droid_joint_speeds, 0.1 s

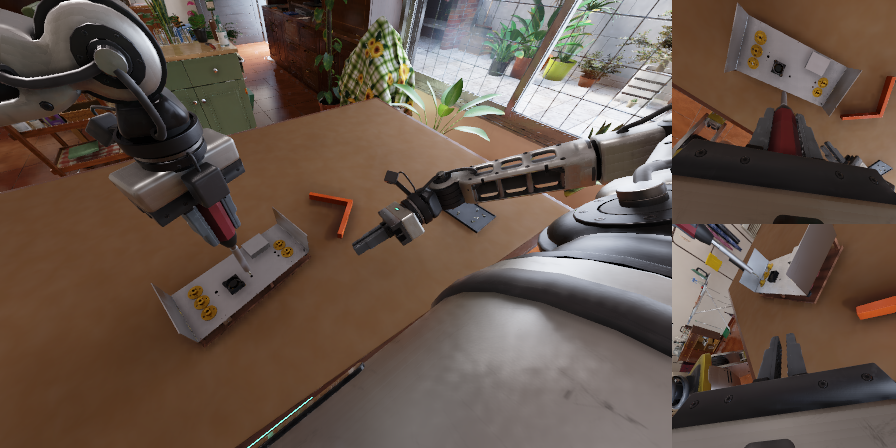R joints 42 91 -82 117 -21 41 -77, 302 -230 83, 16 88 -45, 73 -41 -54, 9. L joints 103 14 -90 102 -77 91 112, 365 -14 226, 0 0 -100, 41 -91 0, 28. Torso joints 367. Base. Head -33 50. Camera 105 -42 476, 54 -35 -77, -55 -84 0

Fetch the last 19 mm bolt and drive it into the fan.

[-0.04, 0.28, 0.35, -0.31, -0.77, 0.45, 2.10, 0.91, -0.15, 0.21, -0.13, 0.03, -0.18, -0.10, -0.19, 1.00, 0.000, 0.000, 0.000, 0.00, 0.00, 0.00]
